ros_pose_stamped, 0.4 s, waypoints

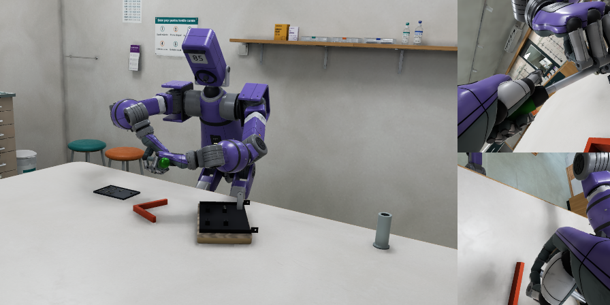R 615 -20 866, 41 0 -91, -52 82 -24, 0, tips 17 41 106, 19 53 108, 7 45 62, -10 43 56. L 728 27 889, 39 -55 -74, -13 76 -64, 0, tips 65 -96 79, 21 -31 71, 5 -28 60, -11 -25 56. Base. Camera 2004 725 1324, -92 -31 -23, -33 94 4
right_pose: {position: {x: 0.6153, y: -0.0200, z: 0.8663}, orientation: {x: -0.295, y: 0.932, z: -0.062, w: 0.202}}
right_gripper: {position: 0.0000}
right_thumb: {thumb_x: 0.0173, thumb_y: 0.0409, thumb_z: 0.1063}
right_index: {index_x: 0.0189, index_y: 0.0531, index_z: 0.1081}
right_middle: {middle_x: 0.0067, middle_y: 0.0448, middle_z: 0.0624}
right_ring: {ring_x: -0.0101, ring_y: 0.0433, ring_z: 0.0559}
left_pose: {position: {x: 0.7282, y: 0.0268, z: 0.8889}, orientation: {x: -0.128, y: 0.923, z: -0.323, w: 0.164}}
left_gripper: {position: 0.0000}
left_thumb: {thumb_x: 0.0654, thumb_y: -0.0956, thumb_z: 0.0786}
left_index: {index_x: 0.0214, index_y: -0.0306, index_z: 0.0711}
left_middle: {middle_x: 0.0048, middle_y: -0.0281, middle_z: 0.0604}
left_ring: {ring_x: -0.0106, ring_y: -0.0252, ring_z: 0.0560}
base: {forward: 0.0000, left: 0.0000, turn_left: 0.000}

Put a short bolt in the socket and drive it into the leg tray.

right_pose: {position: {x: 0.6106, y: -0.0213, z: 0.8676}, orientation: {x: -0.295, y: 0.932, z: -0.062, w: 0.203}}
right_thumb: {thumb_x: 0.0174, thumb_y: 0.0489, thumb_z: 0.0998}
right_index: {index_x: 0.0199, index_y: 0.0471, index_z: 0.1046}
right_middle: {middle_x: 0.0066, middle_y: 0.0449, middle_z: 0.0628}
left_pose: {position: {x: 0.7284, y: 0.0256, z: 0.8881}, orientation: {x: -0.129, y: 0.923, z: -0.320, w: 0.170}}
left_thumb: {thumb_x: 0.0647, thumb_y: -0.0955, thumb_z: 0.0798}
left_index: {index_x: 0.0217, index_y: -0.0311, index_z: 0.0661}
left_middle: {middle_x: 0.0051, middle_y: -0.0316, middle_z: 0.0587}
left_ring: {ring_x: -0.0114, ring_y: -0.0289, ring_z: 0.0505}
base: {forward: 0.0000, left: -0.0001, turn_left: 0.000}
